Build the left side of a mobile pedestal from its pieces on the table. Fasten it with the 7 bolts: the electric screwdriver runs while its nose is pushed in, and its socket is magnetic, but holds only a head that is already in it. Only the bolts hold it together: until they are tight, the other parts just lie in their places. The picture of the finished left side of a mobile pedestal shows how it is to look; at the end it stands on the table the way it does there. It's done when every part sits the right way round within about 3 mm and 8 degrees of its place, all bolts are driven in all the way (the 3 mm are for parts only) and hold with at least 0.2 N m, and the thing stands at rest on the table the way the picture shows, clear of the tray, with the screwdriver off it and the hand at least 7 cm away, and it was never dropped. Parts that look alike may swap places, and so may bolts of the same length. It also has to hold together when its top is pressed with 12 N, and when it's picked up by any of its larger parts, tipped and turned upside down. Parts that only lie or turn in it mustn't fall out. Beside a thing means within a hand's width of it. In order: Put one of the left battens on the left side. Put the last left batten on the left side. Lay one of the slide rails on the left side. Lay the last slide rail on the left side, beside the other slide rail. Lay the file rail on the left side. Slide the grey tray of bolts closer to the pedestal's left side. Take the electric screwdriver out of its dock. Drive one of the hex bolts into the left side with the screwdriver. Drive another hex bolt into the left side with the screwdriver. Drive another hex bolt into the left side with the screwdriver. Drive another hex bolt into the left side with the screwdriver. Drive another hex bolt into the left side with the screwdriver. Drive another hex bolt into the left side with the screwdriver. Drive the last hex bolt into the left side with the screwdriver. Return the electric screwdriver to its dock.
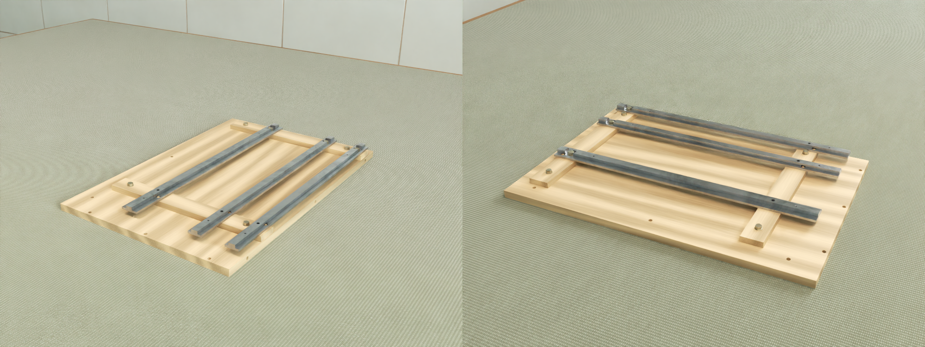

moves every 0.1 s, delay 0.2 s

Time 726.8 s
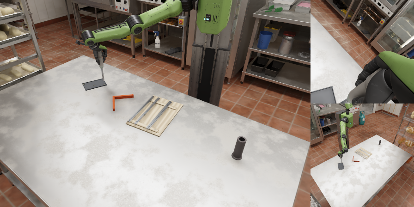C537 R408672590502600501534499594021t516522624i524557625m506558625r489543556e466614593

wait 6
R501499500
R501501497500496500500
R501504494500492499500
R502505493500491499500
R502505493500492499500
R502505494500492499500
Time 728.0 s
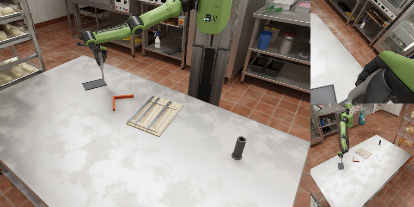C537 R409674589503600501526498597021t516522624i524557625m506558625r489543556e468617593

R502505495500494499500
R502505497500497500500
R502505498501499501500
R501504499501499501500
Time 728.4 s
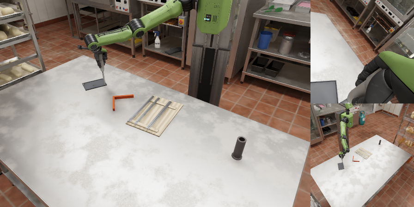C537 R409677587504600501518498598021t516522624i524557625m506558625r489543556e469620593

R500501499500499501500
R499500500
R499500500500498500500
R498500499500498500500
